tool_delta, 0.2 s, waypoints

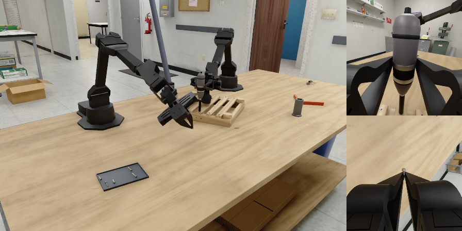R 64 394 873, 56 81 17, 80 -58 16, 2. L 127 339 1193, -37 -5 -93, -93 0 37, 35. Camera 512, 0 37 93, 100 0 0

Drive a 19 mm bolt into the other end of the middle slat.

R501501500500500500498 L501499500501501499490
